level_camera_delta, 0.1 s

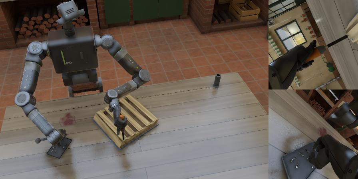R -531 1396 1030, -1 100 5, -22 -5 98, 2, tips 17 34 106, 18 60 108, 6 44 74, -10 40 66, -21 39 59. L -75 1217 989, 85 30 -43, 47 -5 88, 0, tips 65 -96 78, 21 -31 76, 6 -28 63, -11 -28 59, -28 -41 71. Base. Camera 1415, -3 68 73, 100 4 0

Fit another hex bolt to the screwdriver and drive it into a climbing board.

R500500500500500500499t500499500i500500500m500500500r500501500l501500499 L500508501501500500500t500501502i501500495m500497495r500498497l500499499 B500500500
